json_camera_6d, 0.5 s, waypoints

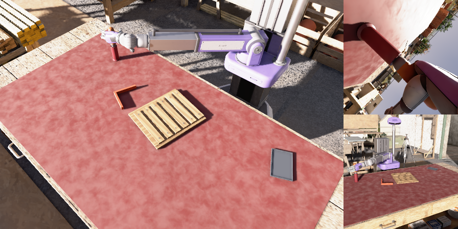R -366 -499 1623, -17 -68 71, -96 29 5, 93, tips 15 -9 122, 22 103 119, 4 101 123, -12 100 121, -29 98 100. Base. Camera 1092, 0 -63 -77
{"arm": {"position": [-0.366, -0.499, 1.623], "rotation": [0.242, 0.669, 0.703, -0.955, 0.290, 0.053], "gripper": 0.093, "thumb": [0.015, -0.009, 0.122], "index": [0.022, 0.103, 0.119], "middle": [0.004, 0.101, 0.123], "ring": [-0.012, 0.100, 0.121], "little": [-0.029, 0.098, 0.100]}, "base": [0.000, 0.000, 0.000]}

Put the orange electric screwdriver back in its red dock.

{"arm": {"position": [-0.365, -0.494, 1.619], "rotation": [0.242, 0.668, 0.704, -0.955, 0.292, 0.052], "gripper": 0.093, "thumb": [0.015, -0.010, 0.122], "index": [0.022, 0.103, 0.119], "middle": [0.004, 0.105, 0.123], "ring": [-0.013, 0.107, 0.120], "little": [-0.028, 0.101, 0.099]}, "base": [0.000, 0.000, 0.000]}
